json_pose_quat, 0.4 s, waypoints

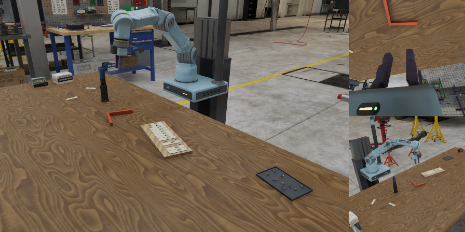R 692 257 263, 14 -2 -99, 13 99 0, 28. Base. Camera 1266 1353 551, -58 -71 -40, -78 63 0
{"arm": {"position": [0.692, 0.257, 0.263], "rotation": [0.069, 0.065, 0.995, -0.004], "gripper": 0.028}, "base": [0.000, 0.000, 0.000]}

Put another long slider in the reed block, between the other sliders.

{"arm": {"position": [0.734, 0.103, 0.291], "rotation": [0.140, 0.001, 0.990, -0.001]}}
